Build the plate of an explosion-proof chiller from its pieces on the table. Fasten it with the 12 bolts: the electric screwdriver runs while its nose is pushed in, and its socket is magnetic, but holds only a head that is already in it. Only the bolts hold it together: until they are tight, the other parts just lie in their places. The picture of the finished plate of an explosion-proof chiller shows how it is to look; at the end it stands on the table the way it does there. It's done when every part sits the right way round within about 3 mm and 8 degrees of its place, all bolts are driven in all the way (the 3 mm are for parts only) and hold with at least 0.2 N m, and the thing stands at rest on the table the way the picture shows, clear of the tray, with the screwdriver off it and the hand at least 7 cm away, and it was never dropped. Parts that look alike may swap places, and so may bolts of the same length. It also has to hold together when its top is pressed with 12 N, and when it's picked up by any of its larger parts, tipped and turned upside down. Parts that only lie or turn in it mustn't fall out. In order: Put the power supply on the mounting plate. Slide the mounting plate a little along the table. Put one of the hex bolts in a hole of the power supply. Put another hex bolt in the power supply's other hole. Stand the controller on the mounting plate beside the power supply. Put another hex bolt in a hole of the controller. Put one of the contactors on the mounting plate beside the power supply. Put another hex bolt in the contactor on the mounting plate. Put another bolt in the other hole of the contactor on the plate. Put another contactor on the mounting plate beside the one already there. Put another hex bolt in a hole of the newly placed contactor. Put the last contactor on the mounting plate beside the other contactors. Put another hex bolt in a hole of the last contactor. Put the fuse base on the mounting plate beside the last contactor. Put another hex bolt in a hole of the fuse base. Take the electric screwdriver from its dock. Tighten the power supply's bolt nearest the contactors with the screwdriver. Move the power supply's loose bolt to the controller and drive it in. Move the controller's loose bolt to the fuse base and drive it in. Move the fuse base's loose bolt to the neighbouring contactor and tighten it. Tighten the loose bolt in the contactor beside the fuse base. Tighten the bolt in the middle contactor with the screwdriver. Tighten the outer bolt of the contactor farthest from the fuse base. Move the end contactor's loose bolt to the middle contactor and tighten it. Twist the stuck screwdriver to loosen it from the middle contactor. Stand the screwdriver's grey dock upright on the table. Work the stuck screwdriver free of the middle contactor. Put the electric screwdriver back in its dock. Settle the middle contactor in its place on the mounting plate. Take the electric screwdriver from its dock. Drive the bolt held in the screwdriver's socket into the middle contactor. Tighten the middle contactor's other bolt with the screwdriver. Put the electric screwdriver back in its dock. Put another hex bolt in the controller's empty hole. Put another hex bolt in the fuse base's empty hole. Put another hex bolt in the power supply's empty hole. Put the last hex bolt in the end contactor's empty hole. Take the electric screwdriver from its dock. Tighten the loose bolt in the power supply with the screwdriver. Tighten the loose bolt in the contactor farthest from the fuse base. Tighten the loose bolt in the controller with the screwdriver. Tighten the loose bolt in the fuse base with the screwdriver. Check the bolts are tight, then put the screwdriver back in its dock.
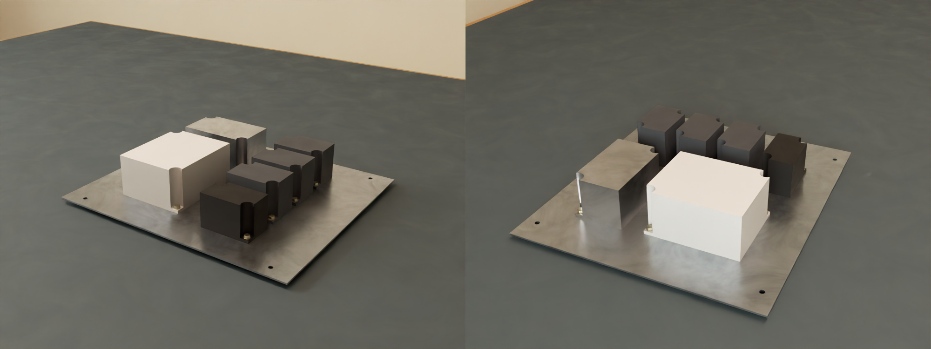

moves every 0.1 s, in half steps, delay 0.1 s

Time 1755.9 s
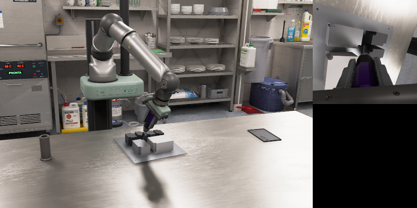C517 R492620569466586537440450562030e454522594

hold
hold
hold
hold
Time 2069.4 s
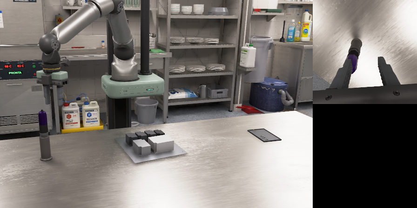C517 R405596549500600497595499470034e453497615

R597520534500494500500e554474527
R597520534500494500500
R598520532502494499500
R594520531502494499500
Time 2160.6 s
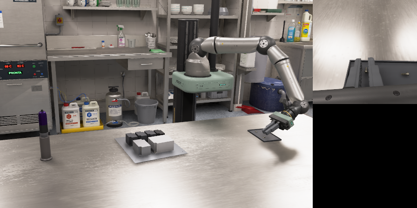C517 R631645607419548468462498592011e644548672

R498514501
R500516500
R500516500
R500512500
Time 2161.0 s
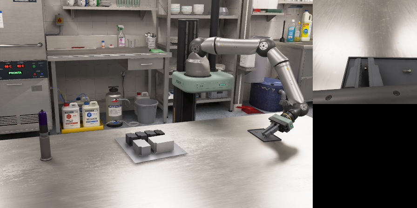C517 R631648608419548468462498593011e644551672

R500508500
R500506500
hold
hold
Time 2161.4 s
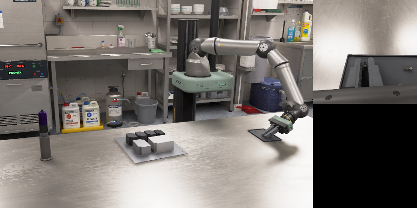C517 R631650608419548468462498593011e644553671

R500502500502500499489
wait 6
R500502500500500500500
hold
hold
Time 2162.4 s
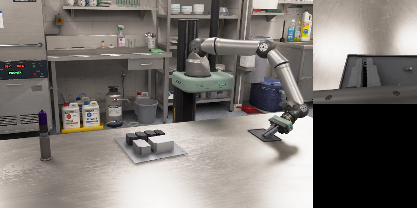C517 R631650608419548468462497593006e644552671

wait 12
R500498500
R498490501
R486480502500508494500
R470476505504516489500
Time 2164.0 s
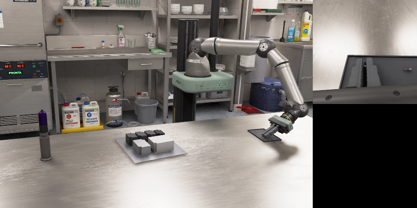C517 R631649608419548468462497593006e644551671

R448480507507528481500
R428486511508538472500
R412492514506546466500
R407496513503550463500
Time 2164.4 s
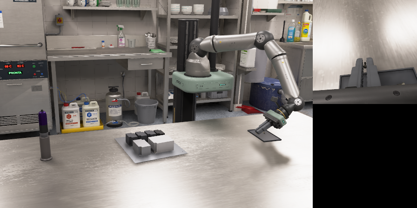C517 R620645609422561486481498598006e637538664

R409498514499552462500
R411496512496552461500
R412494511492552462500
R411494507487552463500
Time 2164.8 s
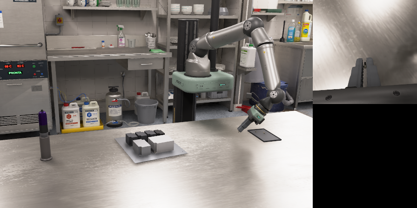C517 R601643612443581513519498598006e617522652

R412492504483552465500e394440474
R413492503482550466500
R416492500479550468500
R414492497475552471500
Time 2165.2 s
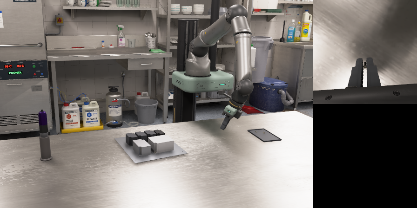C517 R582642613474595518556499583006e593509647

R411490497472552474500
R409490498469550476500
R408490499468550480500
R405490499466550484500
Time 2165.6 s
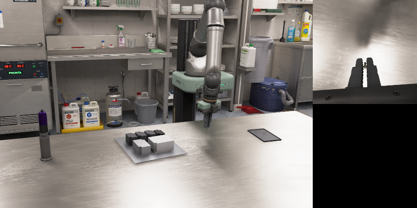C517 R562639611499600503584500554006e566499647

R404490498464550488500
R401488494464550491500
R398486494462550493500
R395486494461552497500
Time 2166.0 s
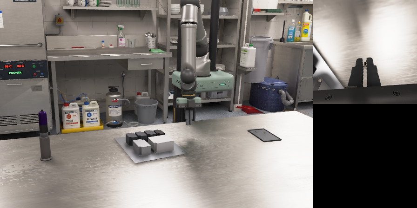C517 R541637610504597474598501518006e537495656

R397488493463550503500
R404492492465546506500
R420500492473536505500
R440512491481526505500
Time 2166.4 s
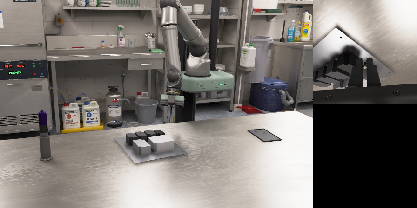C517 R518634608489585449598501480006e514499667

R464516488488516505500e472530498
R485516492
R495510497
hold
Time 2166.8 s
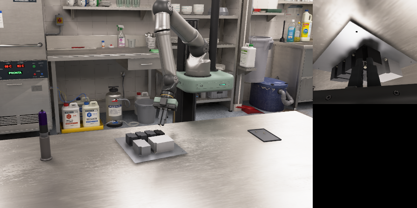C517 R509636606479580443594501467006e507505667

R500502500
hold
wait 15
R500502500
R499510498
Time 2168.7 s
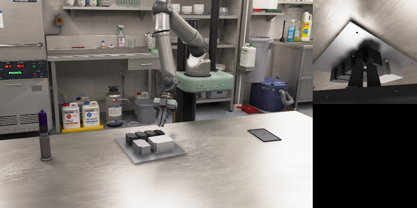C517 R508637606480580443594501467006e507505667

R499520496
R499530496
R498532494
R498530494
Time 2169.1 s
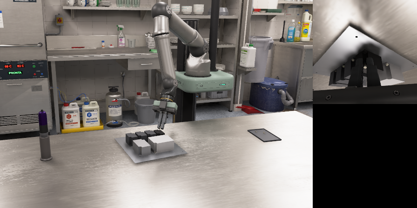C517 R508641605480580443594501467006e506509665

R499524496
R498516494
R499510496
R500508497504502499500
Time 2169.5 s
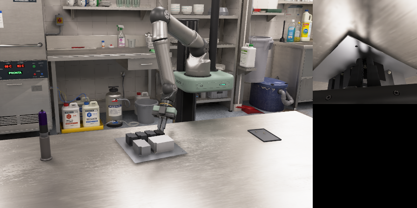C517 R508647604480580443594501467006e504514662

R500504500506502498500
R500502500506500498500
R500502500506500498500
R500502500
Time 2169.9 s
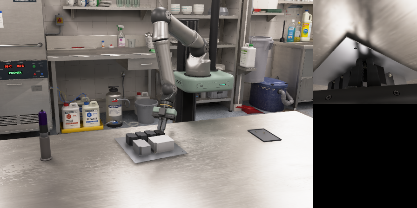C517 R508648603480582446594501466006e506514661

hold
hold
hold
hold
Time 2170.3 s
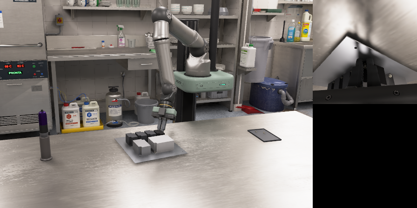C517 R508648603481583447594501466006e506514661

hold
hold
hold
hold
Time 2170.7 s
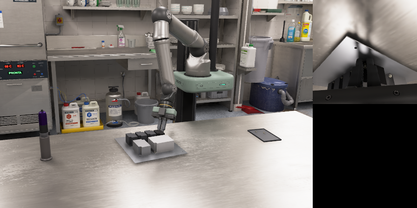C517 R508648603481583447594501466006e506514661

hold
hold
hold
hold
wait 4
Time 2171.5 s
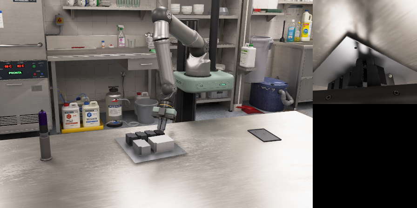C517 R508648603481583447594501466006e506514661

hold
hold
hold
hold
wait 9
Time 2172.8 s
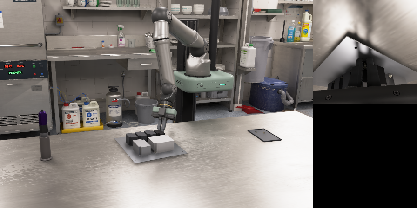C517 R508648603481583447594501466006e506514661

hold
hold
hold
hold
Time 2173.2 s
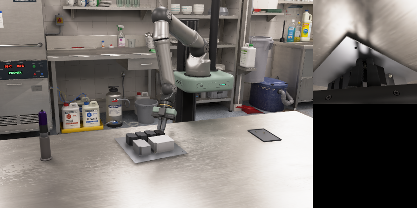C517 R508648603481583447594501466006e506514661

hold
hold
hold
hold
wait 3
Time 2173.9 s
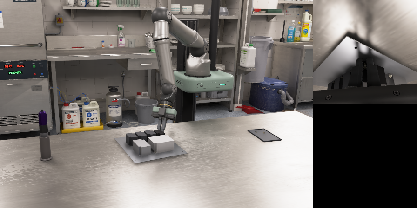C517 R508648603481583447594501466006e506514661

hold
hold
hold
hold
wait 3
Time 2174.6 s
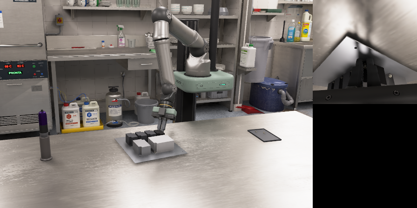C517 R508648603481583447594501466006e506514661

hold
hold
hold
hold
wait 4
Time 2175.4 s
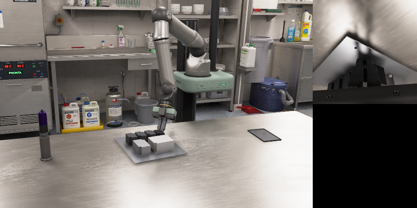C517 R508648603481583447594501466006e506514661

hold
hold
hold
R500500500500500500515
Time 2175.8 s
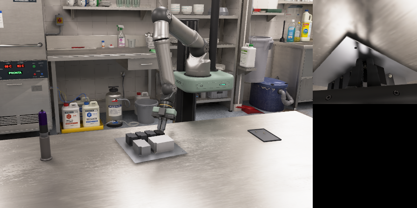C517 R508648603481583447594501466006e506514661

R500500500500500500503
R501500502
R504498502
R504492507
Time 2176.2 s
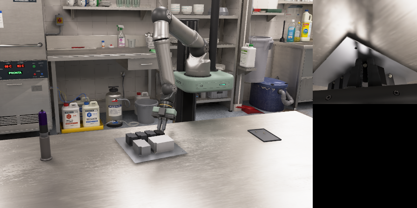C517 R508648604481583447594501466008e506514661

R505484512
R504472515
R506458516
R510446518502496499500e516448531
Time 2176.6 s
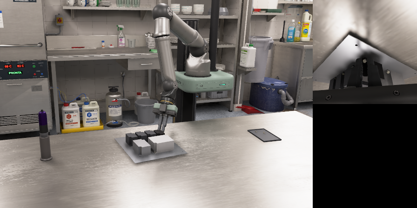C517 R509641607481583447594501467008e508507664

R521442519504492499500
R540450519509482498500
R568468519513470497500
R589486522517460496514
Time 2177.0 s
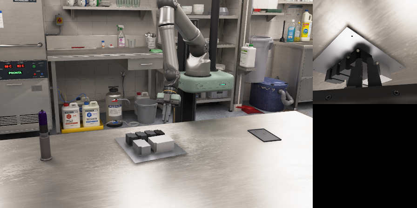C517 R516631611487585450597501477008e513498669

R603500526521454498500
R607506530523452499500
R604508530521450500500
R605508532521450503500
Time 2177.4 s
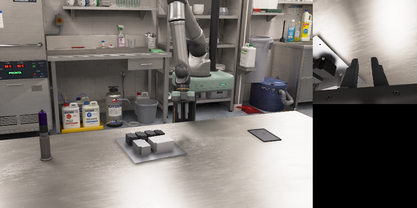C517 R539631617504593462599501512022e525492666

R605508532522450505500
R605504529522450508500
R601504527521450509500
R600504525519450513500
